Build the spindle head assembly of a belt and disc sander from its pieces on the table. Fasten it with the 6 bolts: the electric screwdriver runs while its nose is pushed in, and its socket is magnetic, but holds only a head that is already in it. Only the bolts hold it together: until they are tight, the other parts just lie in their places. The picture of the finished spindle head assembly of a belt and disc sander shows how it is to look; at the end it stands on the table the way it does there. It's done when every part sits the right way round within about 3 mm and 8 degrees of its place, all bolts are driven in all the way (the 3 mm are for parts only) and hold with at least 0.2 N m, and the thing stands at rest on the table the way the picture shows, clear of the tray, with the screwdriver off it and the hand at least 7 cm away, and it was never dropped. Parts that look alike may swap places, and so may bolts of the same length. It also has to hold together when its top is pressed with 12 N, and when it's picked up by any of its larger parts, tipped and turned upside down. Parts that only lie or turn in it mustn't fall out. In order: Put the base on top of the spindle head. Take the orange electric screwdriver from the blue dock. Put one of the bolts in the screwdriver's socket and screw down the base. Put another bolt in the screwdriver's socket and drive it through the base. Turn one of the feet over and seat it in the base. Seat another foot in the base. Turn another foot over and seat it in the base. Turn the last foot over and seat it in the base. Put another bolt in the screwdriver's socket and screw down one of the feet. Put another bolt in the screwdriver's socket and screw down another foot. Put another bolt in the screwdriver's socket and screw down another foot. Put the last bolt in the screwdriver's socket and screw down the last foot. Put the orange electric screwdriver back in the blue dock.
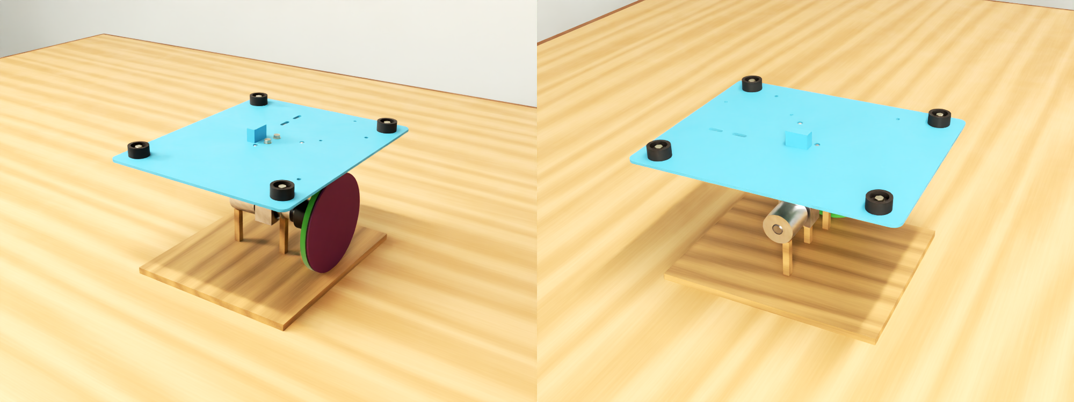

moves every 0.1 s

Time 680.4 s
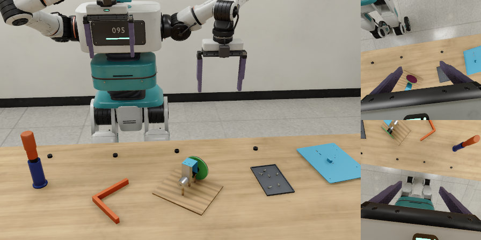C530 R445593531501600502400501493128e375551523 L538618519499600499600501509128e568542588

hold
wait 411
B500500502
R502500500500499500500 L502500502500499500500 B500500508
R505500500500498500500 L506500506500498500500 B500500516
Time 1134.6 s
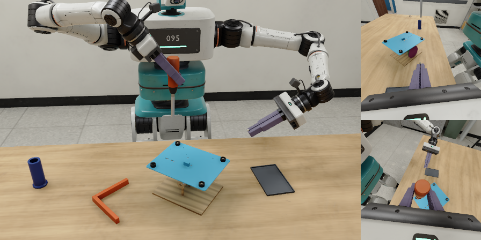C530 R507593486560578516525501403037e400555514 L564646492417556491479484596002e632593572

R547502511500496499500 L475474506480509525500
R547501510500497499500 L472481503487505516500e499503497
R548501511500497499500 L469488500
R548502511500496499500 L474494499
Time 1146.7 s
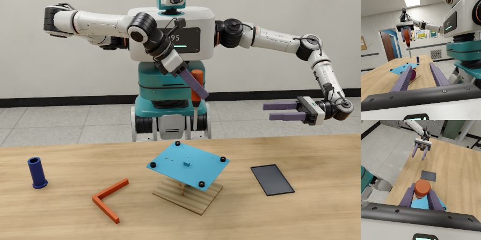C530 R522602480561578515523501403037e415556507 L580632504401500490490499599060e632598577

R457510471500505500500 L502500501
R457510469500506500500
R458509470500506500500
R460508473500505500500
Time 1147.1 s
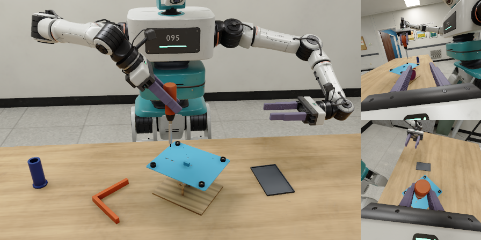C530 R503607466563577510515501401037e403562509 L580632504400500490490499600060e632598577

R462508476500505500500
R470513482500504501500
R481517488500503501500
R491517494
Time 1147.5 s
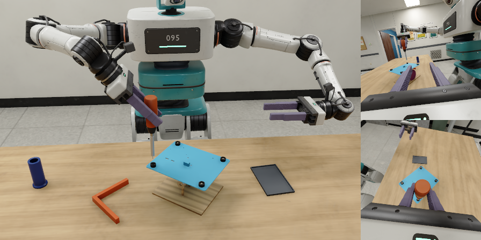C530 R492612459563578507510501401037e397566511 L580632504400500490490499600060e632598577

R497513498
R499506500
hold
hold
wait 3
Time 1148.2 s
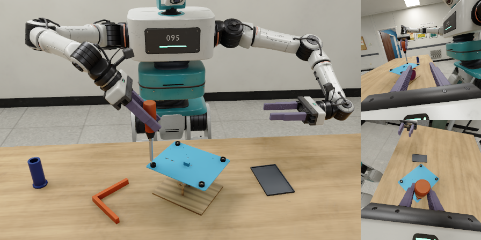C530 R491616458563578507510501400037e396568511 L580632504400500490490499600060e632598577

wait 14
R500500500
R502502500
R503503500
R502504500
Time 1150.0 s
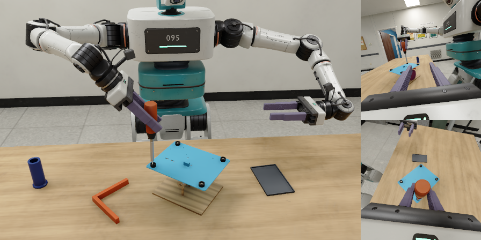C530 R492617458562578507510501400037e397568510 L580632504400500490490499600060e632598577

R501504500
R501504500
R501505500
R501503500499500499500
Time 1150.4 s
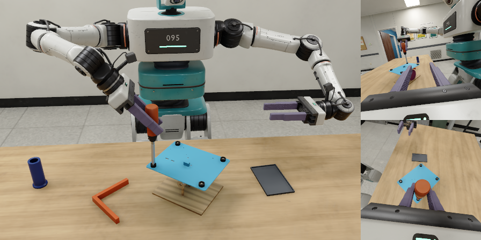C530 R493619458562578507510501400037e397569510 L580632504400500490490499600060e632598577

R501502501
R500502502
hold
R499502501
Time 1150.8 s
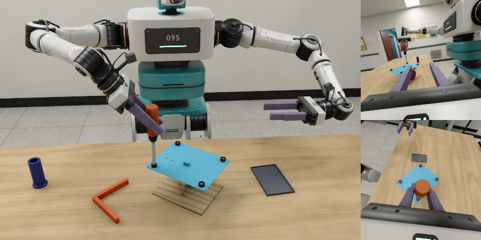C530 R493619459563577506509500400037e396569510 L580632504400500490490499600060e632598577

R498502500
hold
R499501498
R501501498
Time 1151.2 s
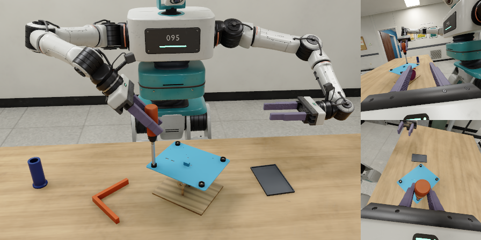C530 R493619459563577506510500400037e396569510 L580632504400500490490499600060e632598577

R502501499
R502501501
hold
R500501502
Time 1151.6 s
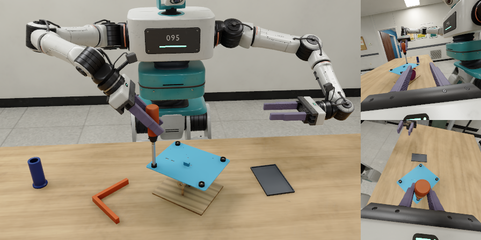C530 R493620458563578506510500400037e397569510 L580632504400500490490499600060e632598577

R499501502
R498501501
R498501499
hold
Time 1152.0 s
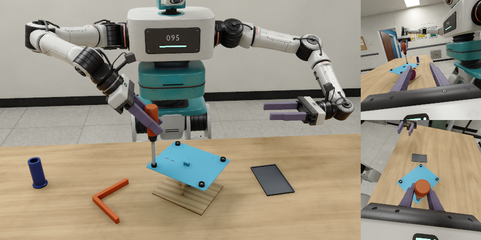C530 R493619459563577506510500400037e396569510 L580632504400500490490499600060e632598577

R500502498
R501502498
hold
R501502500
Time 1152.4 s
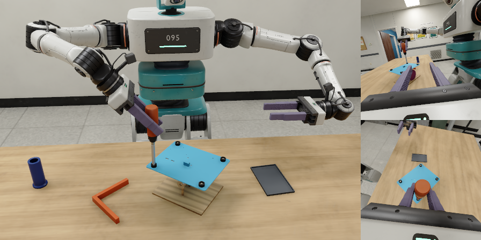C530 R493620458563577506510500400037e397569510 L580632504400500490490499600060e632598577

hold
hold
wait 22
R500502500
R499502501
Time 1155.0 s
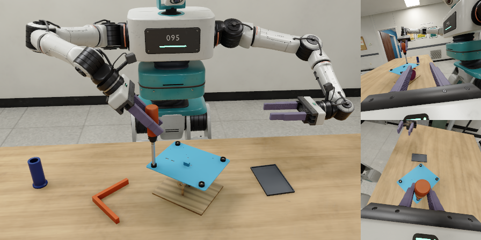C530 R493620458563577506509500400037e397569510 L580632504400500490490499600060e632598577

R498502501
R498502502
R498502501
R498501501
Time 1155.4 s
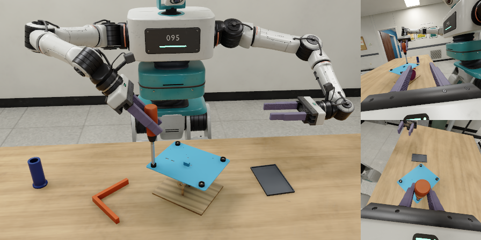C530 R492620459564577506510499400037e395570511 L580632504400500490490499600060e632598577

hold
R500501500
R502501500
R504501500
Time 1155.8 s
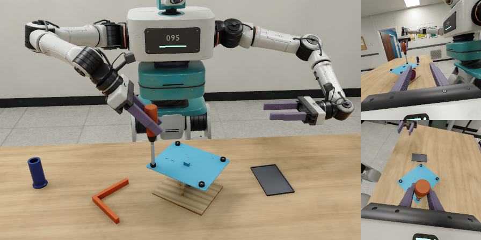C530 R492620459563578506509500400037e396569511 L580632504400500490490499600060e632598577

R503501501
R501501501
R499501501
R499501500
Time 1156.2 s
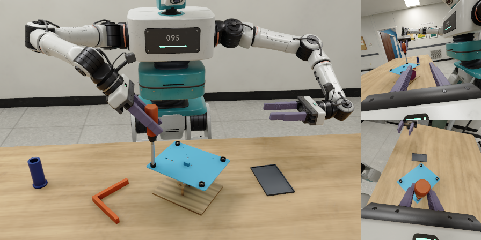C530 R492620459563577506509499400037e396569511 L580632504400500490490499600060e632598577

R500501499
hold
R501501499
hold
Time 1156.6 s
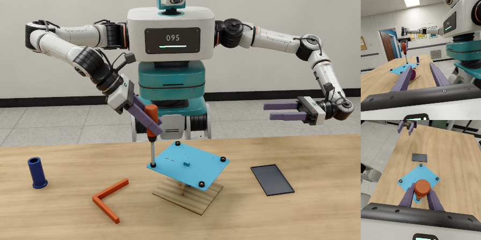C530 R492620459563577506510500400037e396569510 L580632504400500490490499600060e632598577

R501500499
R501500500
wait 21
R500501500
R500502499
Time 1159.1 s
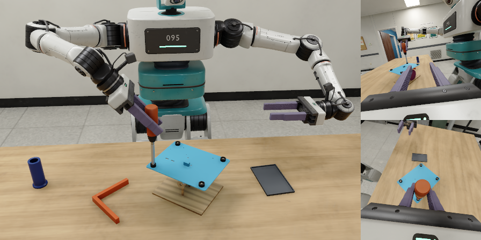C530 R493620459563578506510500400037e396569510 L580632504400500490490499600060e632598577

R500504499
R500506500
R500507500
R501508499
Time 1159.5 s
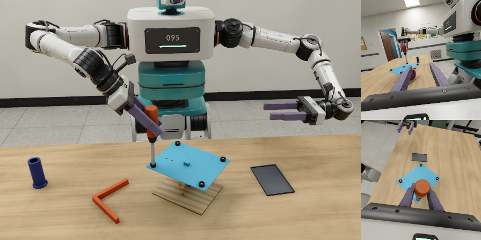C530 R492621459563578506509500400037e396570510 L580632504400500490490499600060e632598577

R501509499
R501510500
hold
hold
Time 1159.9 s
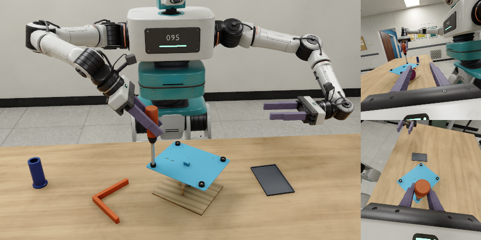C530 R493621459563578506509500400037e396570510 L580632504400500490490499600060e632598577

hold
hold
hold
hold
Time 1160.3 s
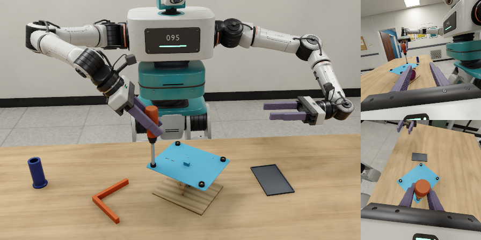C530 R493621459563578506509500400037e396570510 L580632504400500490490499600060e632598577

hold
hold
hold
hold
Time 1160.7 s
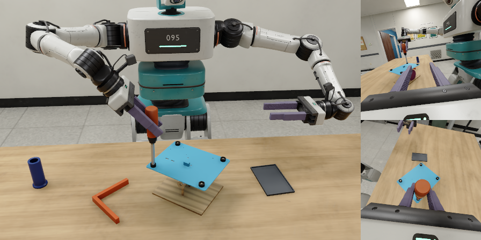C530 R493621459563578506509500400037e396570510 L580632504400500490490499600060e632598577

hold
hold
hold
hold
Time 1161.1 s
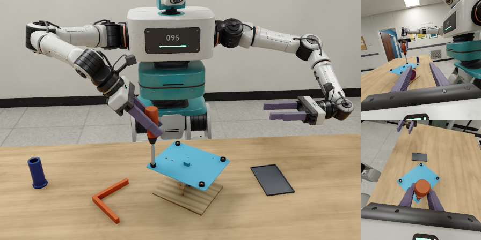C530 R493621459563578506509500400037e396570510 L580632504400500490490499600060e632598577

hold
hold
hold
hold
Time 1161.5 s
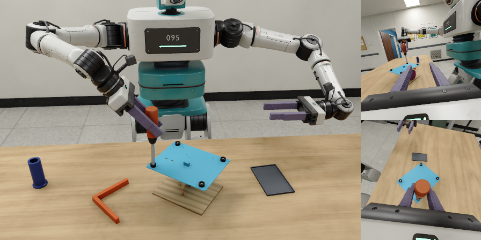C530 R493621459563578506509500400037e396570510 L580632504400500490490499600060e632598577

hold
hold
hold
hold
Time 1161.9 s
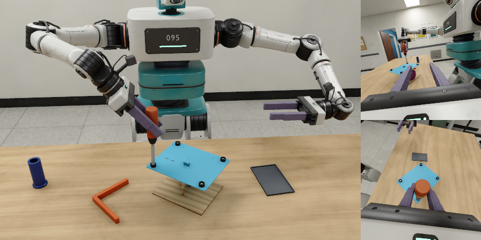C530 R493621459563578506509500400037e396570510 L580632504400500490490499600060e632598577

hold
hold
hold
hold
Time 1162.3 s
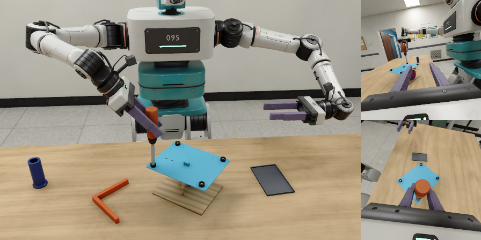C530 R493621459563578506509500400037e396570510 L580632504400500490490499600060e632598577

hold
hold
hold
hold
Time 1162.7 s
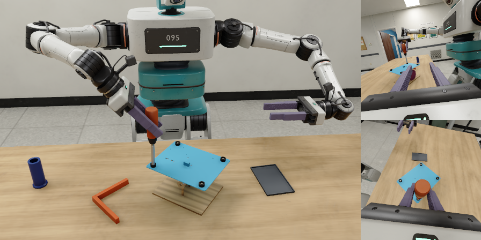C530 R493622459563578506509500400037e396570510 L580632504400500490490499600060e632598577

hold
hold
hold
hold
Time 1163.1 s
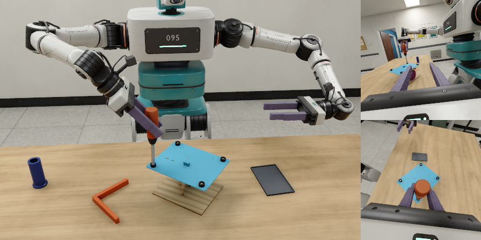C530 R493622459563578506509500400037e396570510 L580632504400500490490499600060e632598577

hold
hold
hold
hold
